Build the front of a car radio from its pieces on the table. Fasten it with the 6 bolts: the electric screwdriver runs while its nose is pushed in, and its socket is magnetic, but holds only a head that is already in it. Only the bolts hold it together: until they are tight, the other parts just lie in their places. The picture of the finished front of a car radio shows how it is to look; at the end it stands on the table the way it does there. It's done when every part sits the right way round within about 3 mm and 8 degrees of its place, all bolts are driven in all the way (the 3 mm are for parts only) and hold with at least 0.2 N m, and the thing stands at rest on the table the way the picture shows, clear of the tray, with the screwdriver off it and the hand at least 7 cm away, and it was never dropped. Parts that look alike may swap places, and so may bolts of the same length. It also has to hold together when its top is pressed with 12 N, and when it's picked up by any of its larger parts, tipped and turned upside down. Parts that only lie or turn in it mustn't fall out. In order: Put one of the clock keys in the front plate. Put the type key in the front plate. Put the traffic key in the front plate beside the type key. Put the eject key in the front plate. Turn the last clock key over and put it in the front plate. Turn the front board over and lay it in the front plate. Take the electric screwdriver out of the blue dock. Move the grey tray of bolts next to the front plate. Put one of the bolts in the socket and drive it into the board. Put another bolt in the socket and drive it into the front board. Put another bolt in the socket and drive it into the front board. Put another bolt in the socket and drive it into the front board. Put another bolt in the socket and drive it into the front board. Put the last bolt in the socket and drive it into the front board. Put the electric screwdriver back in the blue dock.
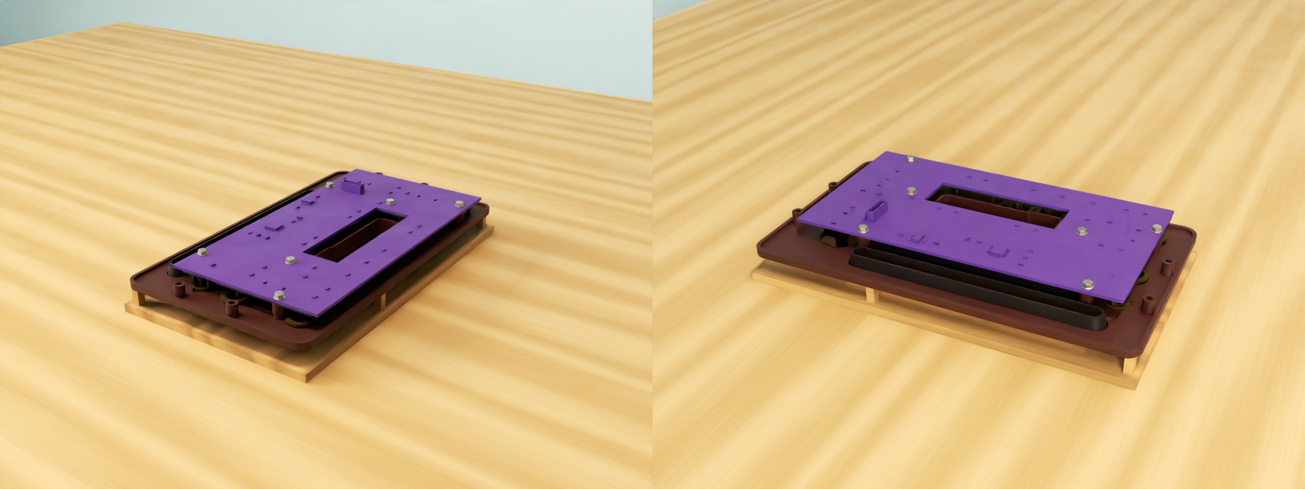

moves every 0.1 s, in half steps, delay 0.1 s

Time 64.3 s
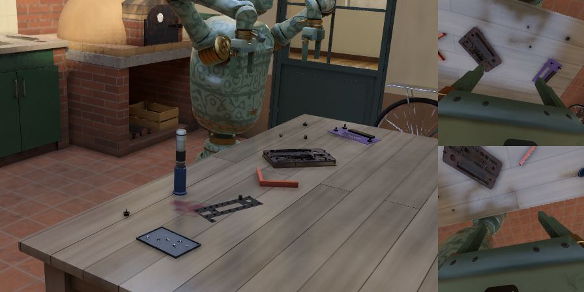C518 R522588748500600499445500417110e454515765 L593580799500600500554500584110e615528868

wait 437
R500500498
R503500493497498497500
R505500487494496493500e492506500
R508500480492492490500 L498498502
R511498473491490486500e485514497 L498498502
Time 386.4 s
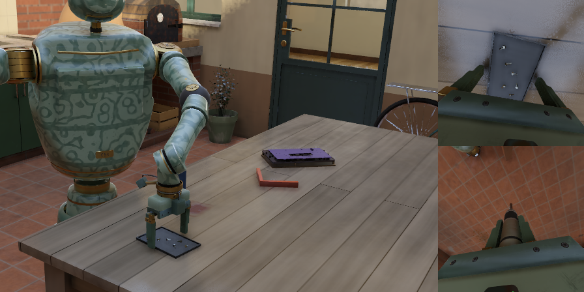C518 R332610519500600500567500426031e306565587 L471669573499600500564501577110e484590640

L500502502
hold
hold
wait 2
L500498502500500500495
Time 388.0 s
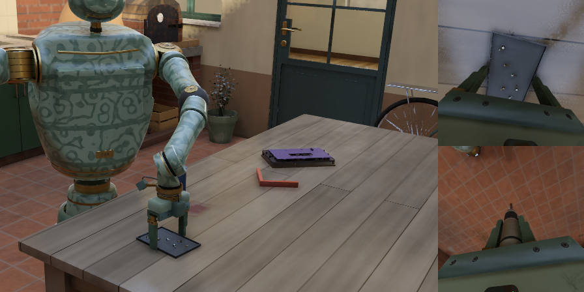C518 R332610520500600500567500426031e306565587 L471671573499600500564500577096e483590639

hold
hold
hold
hold
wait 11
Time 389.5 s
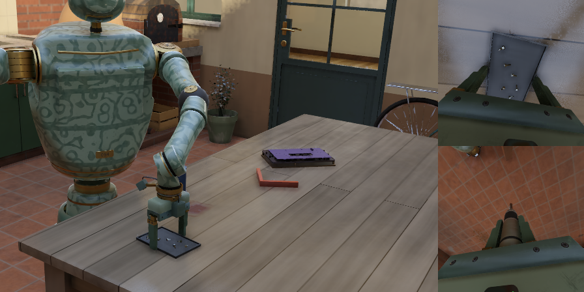C518 R332610520500600500567500426031e306565587 L471671573499600500564500577096e483590639

hold
hold
hold
hold
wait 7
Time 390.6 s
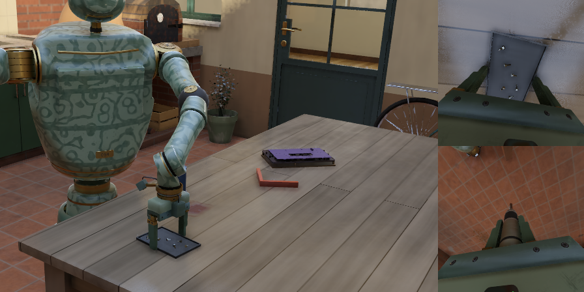C518 R332610519500600500567500426031e306565587 L471671573499600501564500577096e483590639

hold
hold
hold
hold
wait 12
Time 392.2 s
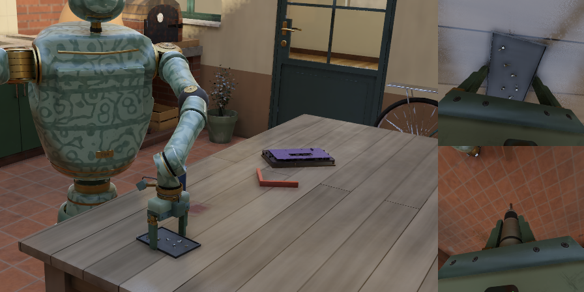C518 R332610519500600500567500426031e306565587 L471671573499600501564500577096e483590639

hold
hold
hold
hold
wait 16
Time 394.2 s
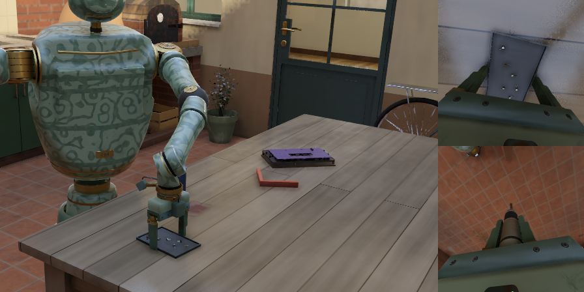C518 R332610519500600500567500426031e306565587 L471671573499600501564500577096e483590639

hold
hold
hold
hold
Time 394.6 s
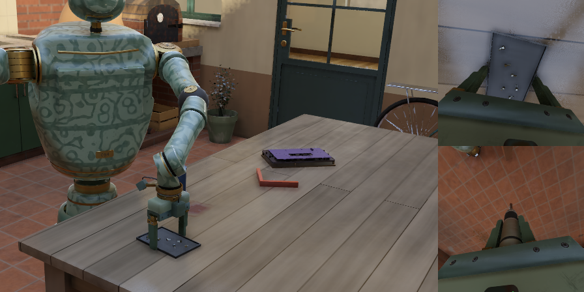C518 R332610519500600500567500426031e306565587 L471671573499600501564500577096e483590639

hold
hold
hold
hold
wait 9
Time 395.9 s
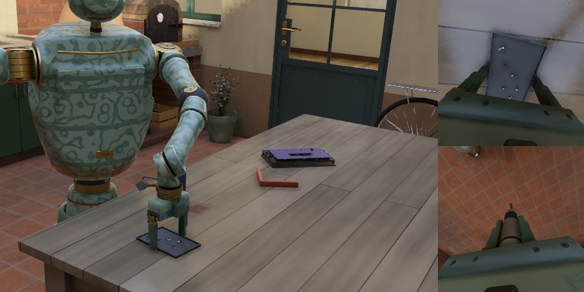C518 R332610519500600500567500426031e306565587 L471671573499600501564500577096e483590639

hold
hold
hold
hold
hold
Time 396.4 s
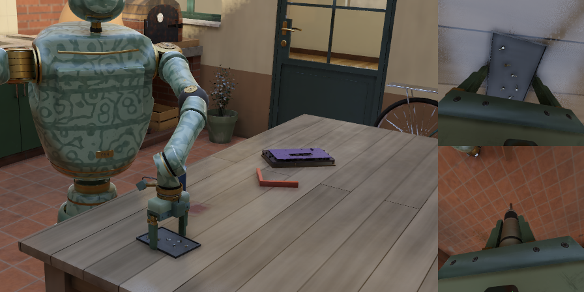C518 R332610519500600500567500426031e306565587 L471671573499600501564500577096e483590639

L500496500
L500490500
L500476500
L500454500
L498430502
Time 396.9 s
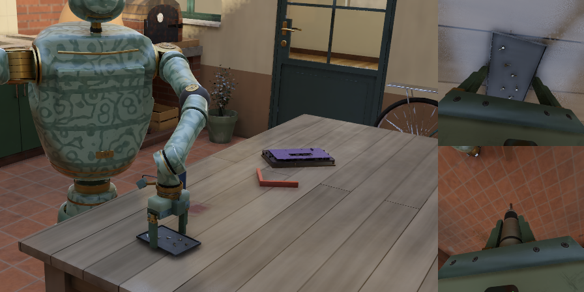C518 R332610519500600500567500426031e306565587 L471667572499600501564500577096e485587639

L497422503
L497434503
L498454502
L500468502
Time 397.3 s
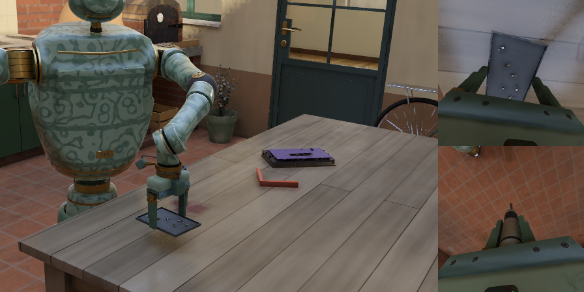C518 R332610519500600500567500426031e306565587 L471655573499600500564500577096e488580640

hold
hold
hold
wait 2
B498504502
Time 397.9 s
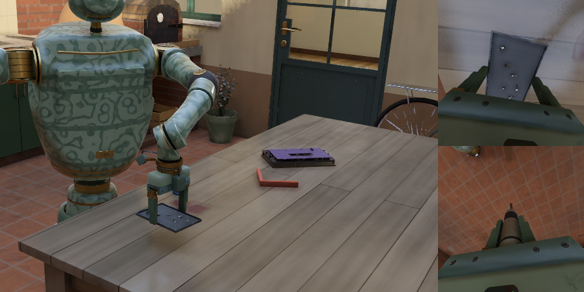C518 R332610519500600500567500426031e306565587 L471653573499600501564500577096e489578640

B495512506
B491522510
B486531515
B482539519
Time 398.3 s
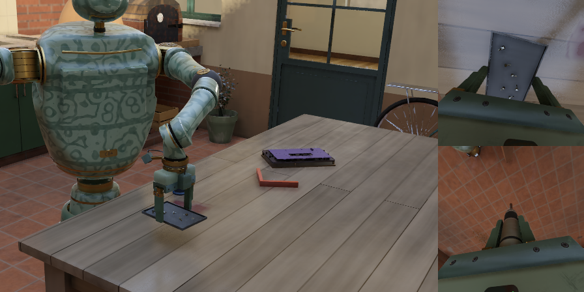C518 R339611522500600501568500427031e311565590 L476653578499600501562500578096e494578646

B479545522
B478548524
B477549524
B478548523
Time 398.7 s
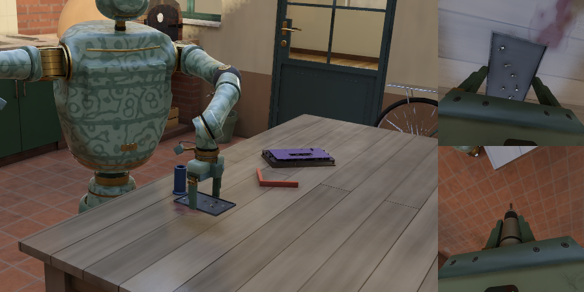C518 R367610539500600500573500432031e337565606 L500653605499600500556500583096e513578677

B480544521
B483537518
B487530515
B491520510
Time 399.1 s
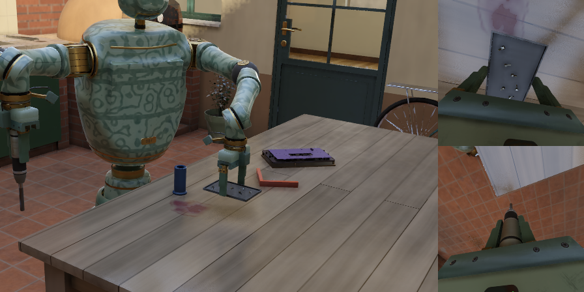C518 R388610554500600500577500437031e353565618 L517653628499600500551500586096e525578699

B496510505
B498507503
B497514506
B494525511
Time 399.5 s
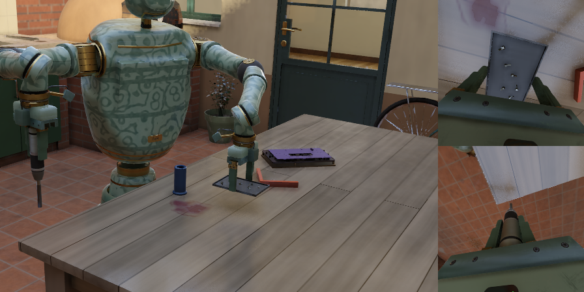C518 R394611558500600501579500438031e358565621 L521653634499600501550500587096e529578706

B491535515
B489544519
B487549522
B486552523
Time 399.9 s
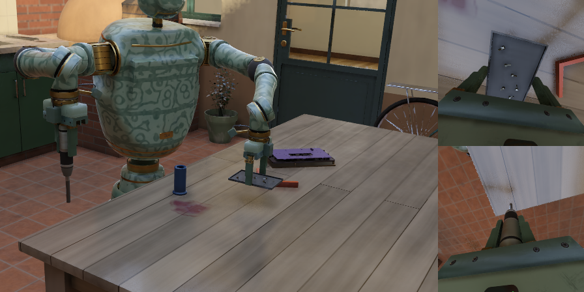C518 R415610571500600500582500442031e377565633 L538653654499600500545500589096e542578728

B486553524
B486552523
B488547521
B490540518
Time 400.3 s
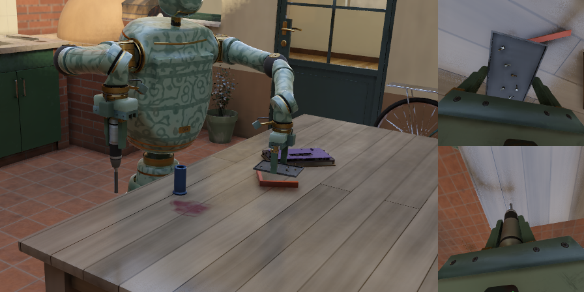C518 R441610591500600500586500448031e398565649 L558653683499600500538500592096e557578755

B492530513
B495520508
B498509504
B499508504
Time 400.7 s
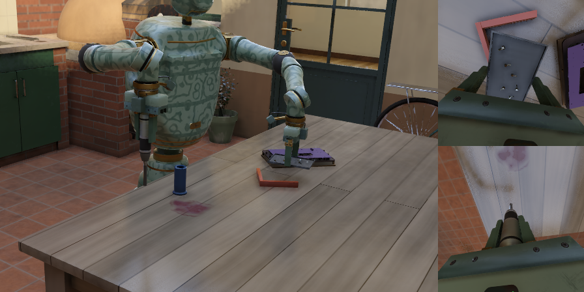C518 R454610602500600500587500451031e407565656 L567653697499600500535500594096e563578767

B499518508
L503492505 B498531514
B496542519
B495551523
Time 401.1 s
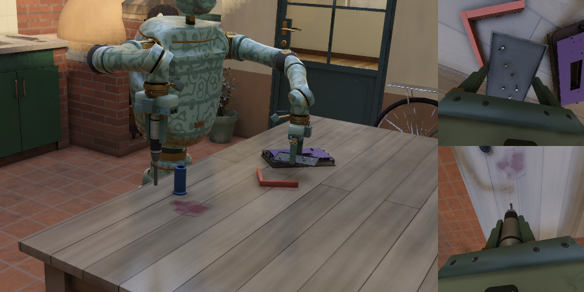C518 R462611607500600501589500454031e415565662 L574653705499600501533500594096e568578775

B495556525
B494558525
B494556524
B495552523
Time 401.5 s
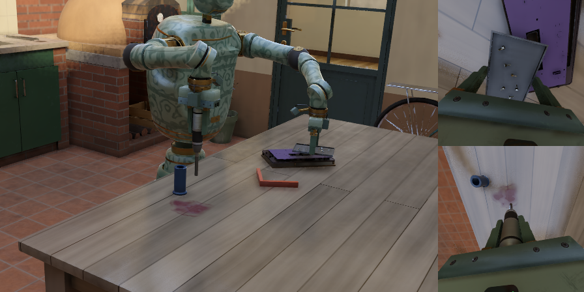C518 R494610632500600500592500461031e444565684 L597653739499600500525500597096e586578811

B496543520
B497533515
B499521509
hold
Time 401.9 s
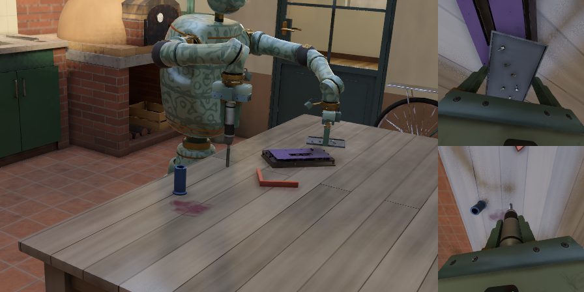C518 R513610649500600500594500466031e458565695 L610653761499600500519500598096e594578830

hold
hold
hold
hold
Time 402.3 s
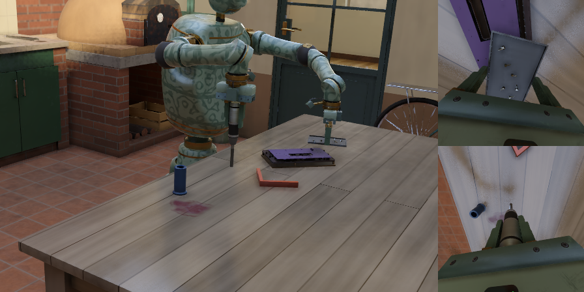C518 R514610649500600500594500466031e459565696 L610653762499600500519500598096e594578830

hold
hold
hold
hold
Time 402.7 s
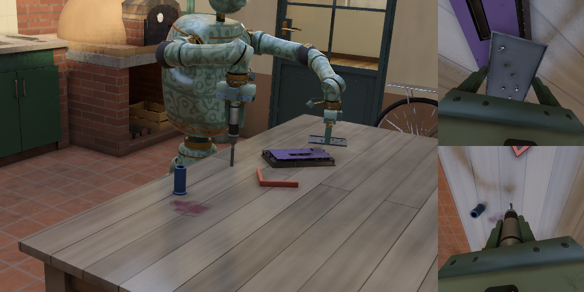C518 R514610649500600500594500467031e459565696 L610653762499600500519500598096e594578830

hold
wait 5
L498492502
L497494507500502500500
L499494515500504500500
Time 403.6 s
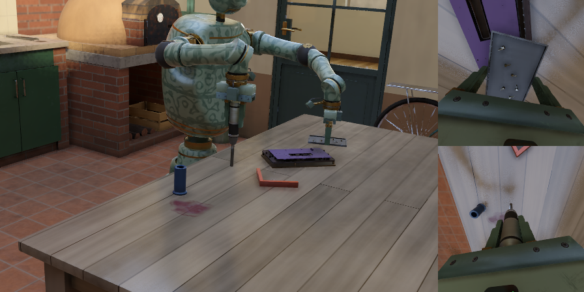C518 R514610649500600500594500467031e459565696 L610653762499600500519500598096e594578830

L500496527500506500500
L500496539500508500500
L497500552500512500500
L497502560500516500500
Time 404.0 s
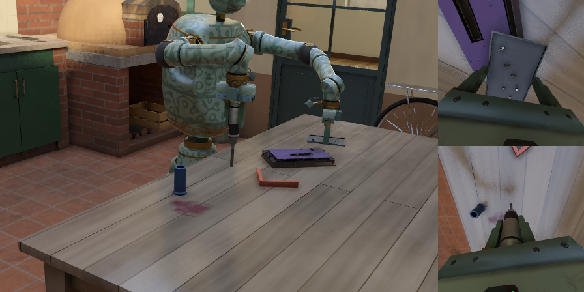C518 R514610649500600500594500467031e459565696 L610653767499600500524500597096e598577835

L498504568500518500500
L497506572500518500500
L496508575500518500500
L494508577500518502500
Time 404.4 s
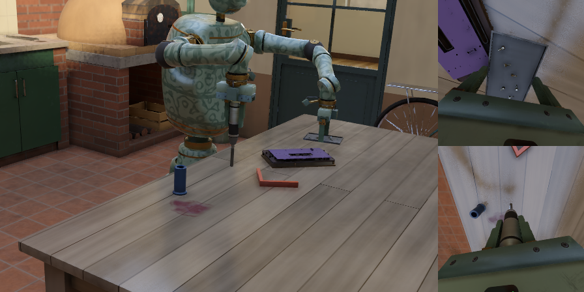C518 R514610649500600500594500467031e459565696 L610656783500600500538501592096e606575853

L494506577502520502500
L494506577502520500500
L496506577500518500500
L498506574500518500500
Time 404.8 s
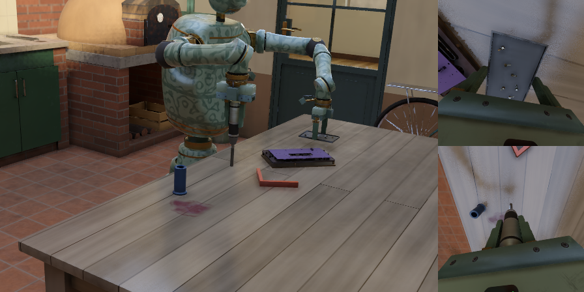C518 R514610649500600500594500467031e459565696 L608659800500600500552500585096e609574868

L496508568500518500500
L497514560500516500500
L496518548502512502500
L496518538502508502500
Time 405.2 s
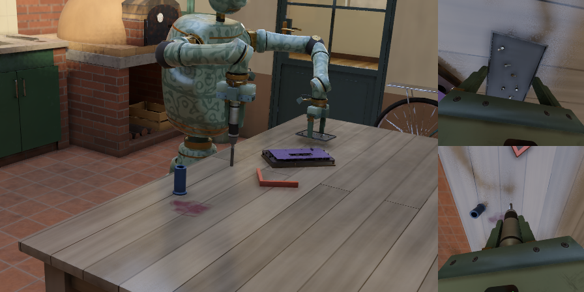C518 R514610649500600500594500467031e459565696 L608663815499600500563501578096e609575879

L497516523500504500500
L499512513500502500500
L497506507
L498502502
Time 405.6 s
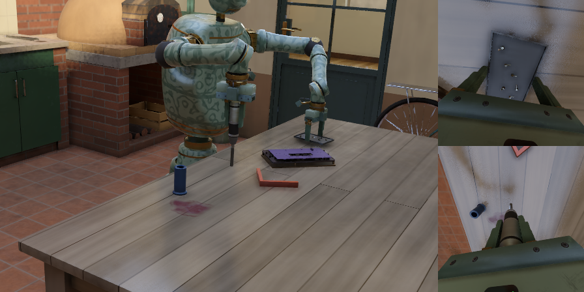C518 R514610649500600500594500467031e459565696 L608668819499600500565500576096e609577881

hold
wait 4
L498494500
hold
hold
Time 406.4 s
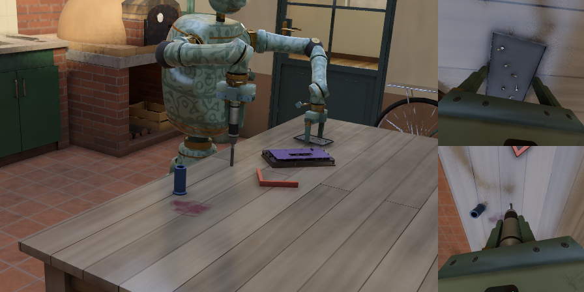C518 R514610649500600500594500466031e459565696 L608669819499600501565500576096e609577881

L498496500
L498496500500502498500
L498496502
L498498502
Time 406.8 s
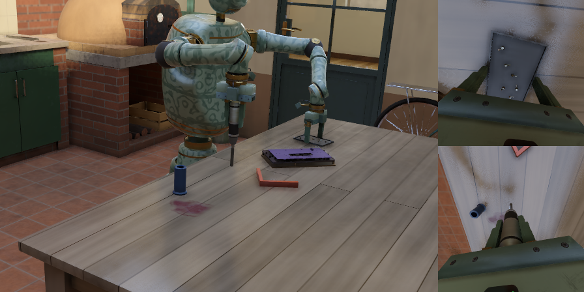C518 R514610649500600500594500467031e459565696 L608670819500600501566500575096e609578881

hold
L498498500
L498498500
L498498500
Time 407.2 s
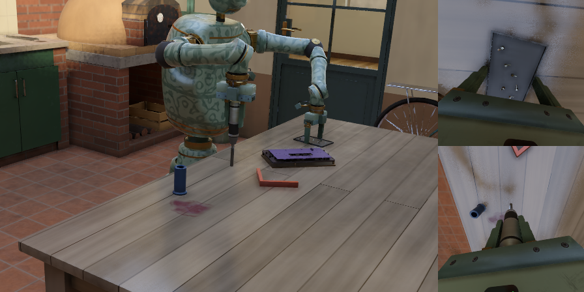C518 R514610649500600500594500467031e459565696 L608671819499600500566500575096e609578881

hold
L498494500
hold
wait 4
L498494502500500500514
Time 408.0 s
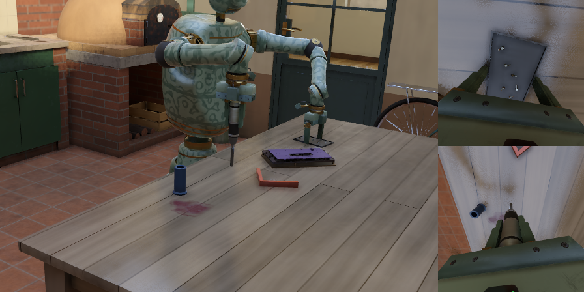C518 R514610649500600500594500467031e459565696 L607671819499600500566500575096e609578881

L498498502
hold
hold
hold
L500498500
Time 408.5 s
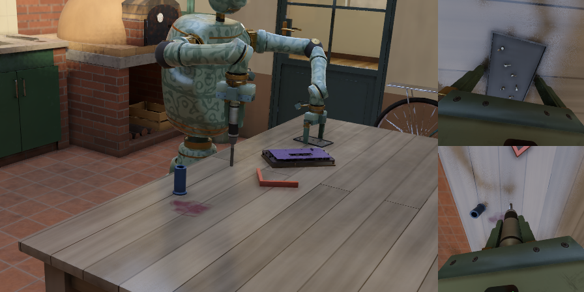C518 R514610649500600500594500466031e459565696 L607670819499600500566500575110e608578881

L500492500
L500480500
L498468500
L500460500
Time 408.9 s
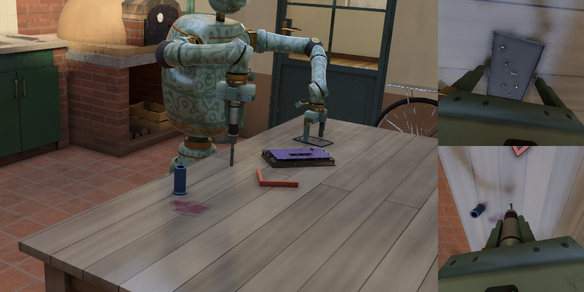C518 R514610649500600500594500467031e459565696 L607667819499600500566500575110e609576882

L502456502
L502462502
L500472502
L500484502
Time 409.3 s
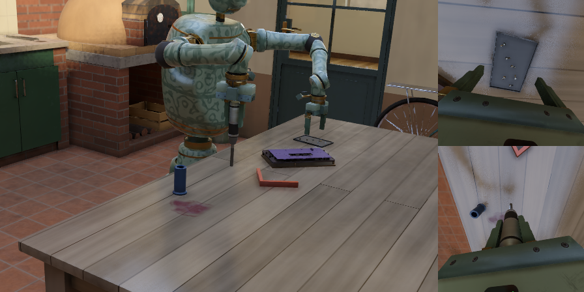C518 R514610649500600500594500467031e459565696 L608659819500600500566500575110e608571884

hold
hold
L498500500
hold
hold
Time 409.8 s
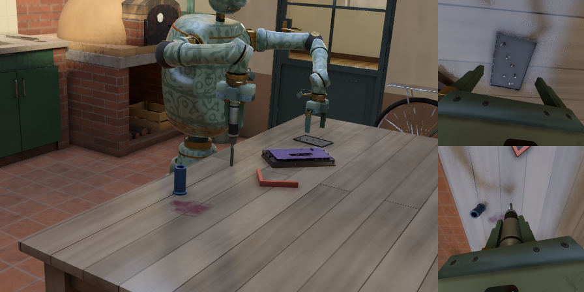C518 R514610649500600500594500467031e459565696 L608658819499600501566500575110e608571884

hold
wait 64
L500498502500498500495
L498500502500492500500
L498500502500484500495
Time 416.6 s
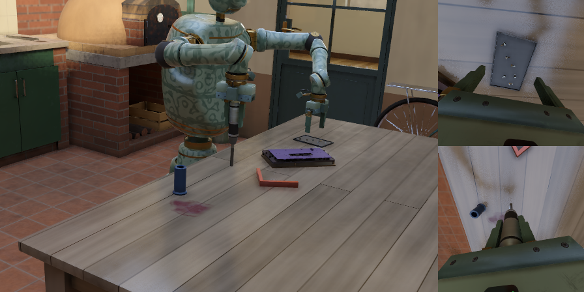C518 R514610649500600500594500467031e459565696 L608658819499600501564500577105e608571884

L499502504500472500500
L501504504500458498495
L501504504500448498500
L501504506498442500495
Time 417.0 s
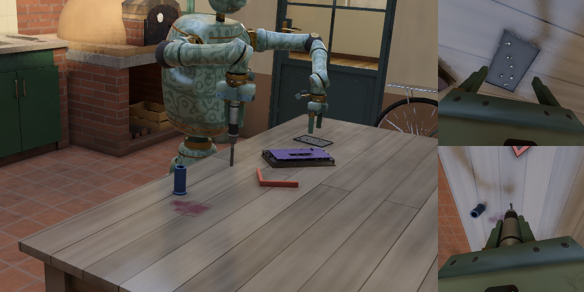C518 R514610649500600500594500467031e459565696 L608659820500600500538500593095e608573885

L501504506498440500500
L501504506500440500495
L503504505500440500500
L501504506500440500495
